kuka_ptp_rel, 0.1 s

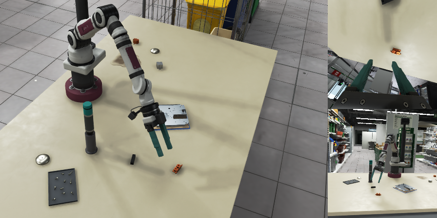R joints 29 44 92 -10 6 -18, 520 -295 875, 54 -32 -78, 17 95 -27, 57. Camera 786 -1160 1820, -24 73 -64, 93 36 7

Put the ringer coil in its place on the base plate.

PTP_REL {A1 0.07, A2 0.01, A3 1.89, A4 3.08, A5 -4.56, A6 0.25}
